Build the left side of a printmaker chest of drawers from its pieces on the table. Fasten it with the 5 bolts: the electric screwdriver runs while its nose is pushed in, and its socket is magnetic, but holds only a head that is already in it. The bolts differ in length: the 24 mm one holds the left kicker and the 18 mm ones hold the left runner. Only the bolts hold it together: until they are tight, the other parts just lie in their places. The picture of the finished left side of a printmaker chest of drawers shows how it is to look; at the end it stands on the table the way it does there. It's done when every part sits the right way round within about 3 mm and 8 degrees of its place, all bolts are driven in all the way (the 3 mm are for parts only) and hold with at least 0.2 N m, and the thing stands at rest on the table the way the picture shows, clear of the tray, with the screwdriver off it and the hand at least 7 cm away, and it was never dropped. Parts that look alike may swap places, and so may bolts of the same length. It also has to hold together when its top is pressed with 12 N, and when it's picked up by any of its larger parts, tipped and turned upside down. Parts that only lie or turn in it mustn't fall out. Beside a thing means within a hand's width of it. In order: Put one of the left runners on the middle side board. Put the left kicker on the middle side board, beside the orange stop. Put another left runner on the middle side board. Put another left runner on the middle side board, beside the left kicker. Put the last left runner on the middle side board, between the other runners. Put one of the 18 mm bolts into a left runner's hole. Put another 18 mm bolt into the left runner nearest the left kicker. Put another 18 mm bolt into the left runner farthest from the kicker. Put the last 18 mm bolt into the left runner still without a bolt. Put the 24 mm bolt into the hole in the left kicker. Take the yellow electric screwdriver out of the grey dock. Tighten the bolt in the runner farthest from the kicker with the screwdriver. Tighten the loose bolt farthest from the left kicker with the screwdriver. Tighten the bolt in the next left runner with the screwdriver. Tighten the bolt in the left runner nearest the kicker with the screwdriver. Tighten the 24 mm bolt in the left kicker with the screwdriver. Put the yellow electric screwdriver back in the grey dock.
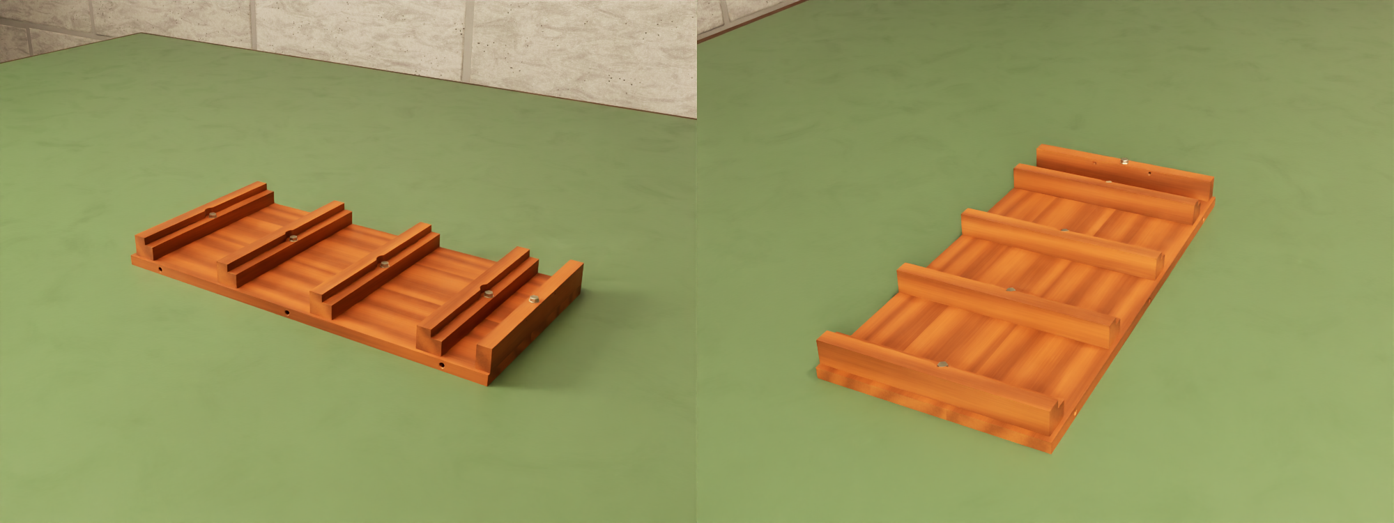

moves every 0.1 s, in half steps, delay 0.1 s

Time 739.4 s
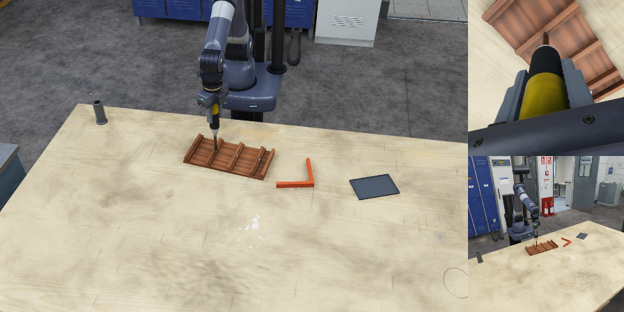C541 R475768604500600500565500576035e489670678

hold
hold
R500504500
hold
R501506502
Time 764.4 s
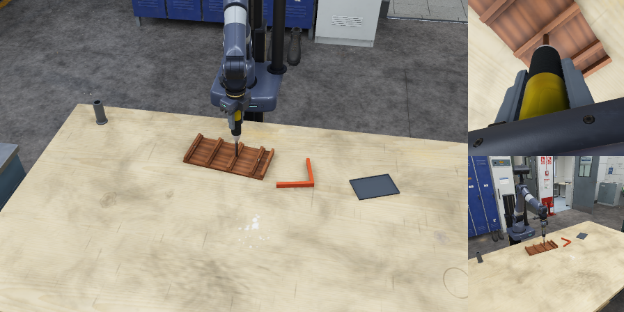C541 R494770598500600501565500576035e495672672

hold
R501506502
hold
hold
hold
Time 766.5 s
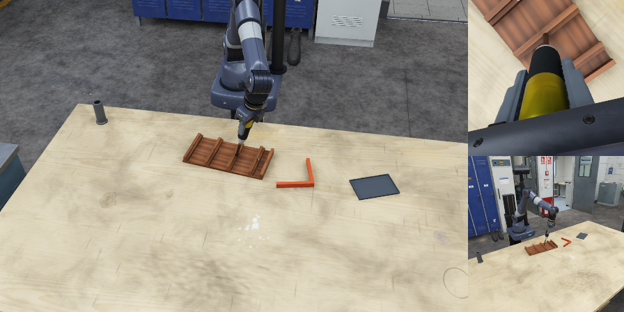C541 R502771591477595520565500576035e503681658

R519506484511500515500
R512504492506500508500
R504500498502500504500
R501496502
R499490503
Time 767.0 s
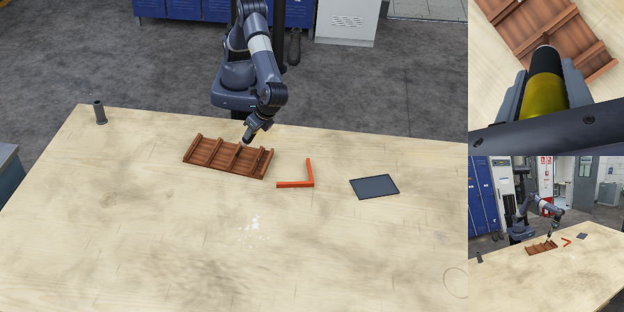C541 R506773588467590528565500576035e508689648

R499488503
R498490501
hold
hold
hold
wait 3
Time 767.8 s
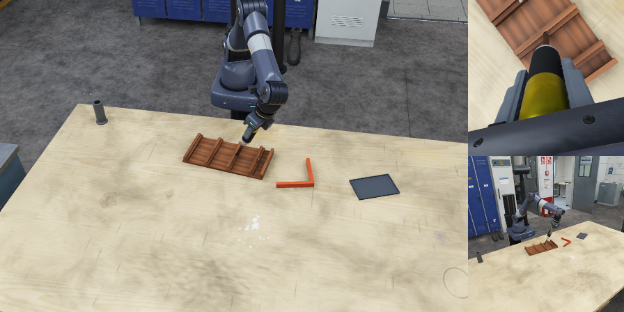C541 R506772588468590528565500576035e508689649

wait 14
R499494503
R499488503
R501478502498500496500
R505466506491500491500
R511458510484500481500
R519460516475500472500
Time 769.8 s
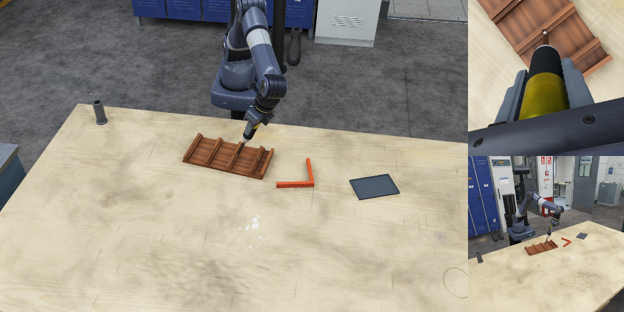C541 R507768588471592525565500576035e507686652

R522466518471500467500
R519472517475500470500
R516478515480500476500
R511484508488500484500
R505488506494500492500
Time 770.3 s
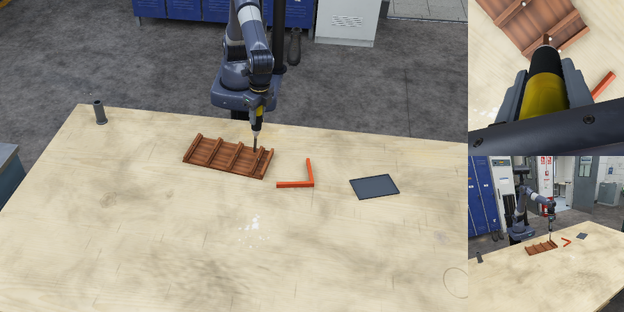C541 R512760592497600502565500576035e502674669

R502494504
hold
R498496501499500498500
R498496501
hold
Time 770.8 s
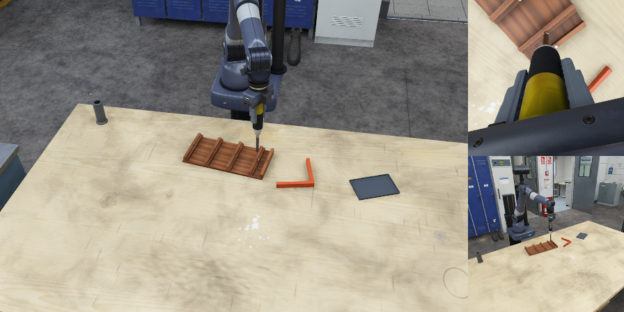C541 R513759592500600501565500576035e501673671

hold
hold
R499496503
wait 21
R498500501
R500504500
R500506500
R501506502
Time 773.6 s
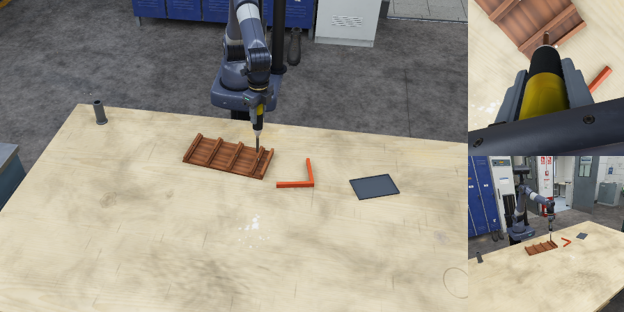C541 R513760592500600500565500576035e501673671

R501508502
R500508500
R500508500
R500508500
R500508500
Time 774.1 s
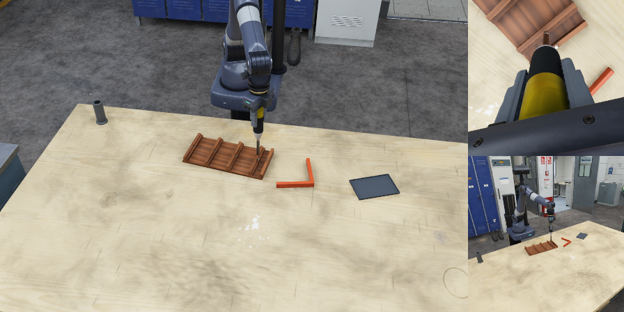C541 R513763592500600500565500576035e501674669

R500506500
R501506502
R501506502
R500504500
R498504501
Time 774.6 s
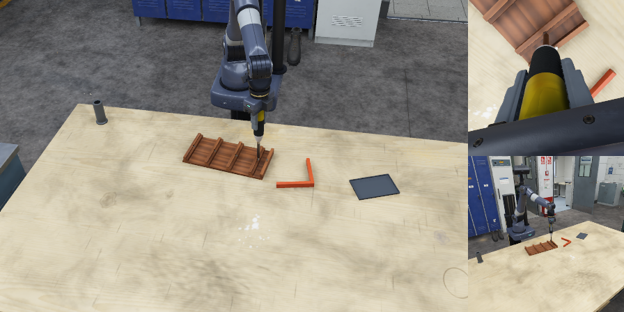C541 R514766591500600500565500576035e502674668

R499502503
R497500504
R497500504
hold
R499502503
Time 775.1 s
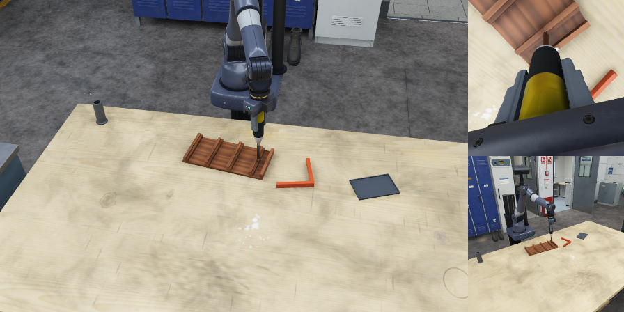C541 R514767591500600500565500576035e502675668

R499500503
R499500503
R499500503
R499502503
hold
R498504501
hold
